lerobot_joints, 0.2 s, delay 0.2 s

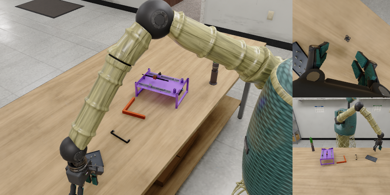R joints 123 -8 28 89 -31 -40 -120, 755 102 64, 0 0 -100, 22 98 0, 79. Torso joints 604. Base. Camera 414 646 946, 14 -78 -61, -99 -15 -3
{"j1.pos": 123.0, "j2.pos": -8.4, "j3.pos": 28.3, "j4.pos": 89.2, "j5.pos": -30.6, "j6.pos": -39.7, "j7.pos": -120.4, "grip.pos": 71, "t1.pos": 604.5, "forward.pos": 0.0, "left.pos": 0.0, "turn_left.pos": 0.0}

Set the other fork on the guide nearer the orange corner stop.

{"j1.pos": 122.6, "j2.pos": -8.7, "j3.pos": 28.1, "j4.pos": 88.8, "j5.pos": -30.7, "j6.pos": -39.3, "j7.pos": -120.3, "grip.pos": 71, "t1.pos": 604.5, "forward.pos": 0.0, "left.pos": 0.0, "turn_left.pos": 0.0}
